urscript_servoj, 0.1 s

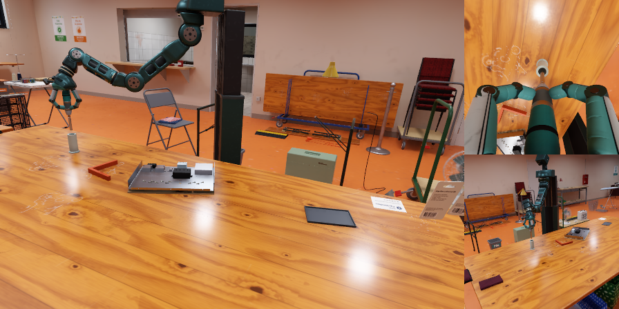R joints 2 43 77 25 -88 146, 639 30 209, 0 0 -100, -79 -62 0, 24, tips 0 -19 136, 19 11 136, -17 10 136. Torso joints 686. Base. Camera 195 1480 494, -22 -92 -34, -98 21 5
servoj([0.0297, 0.7585, 1.3452, 0.4308, -1.5316, 2.5567])
rq_move(214)
set_thumb([0.000, -0.019, 0.136])
set_index([0.019, 0.011, 0.136])
set_middle([-0.017, 0.010, 0.136])
set_torso([0.686])
set_base([0.000, 0.000, 0.0000])

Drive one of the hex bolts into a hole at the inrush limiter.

servoj([0.0323, 0.7793, 1.3605, 0.4314, -1.5690, 2.5712])
rq_move(240)
set_thumb([0.000, -0.008, 0.127])
set_index([-0.002, 0.000, 0.120])
set_middle([0.003, -0.001, 0.120])
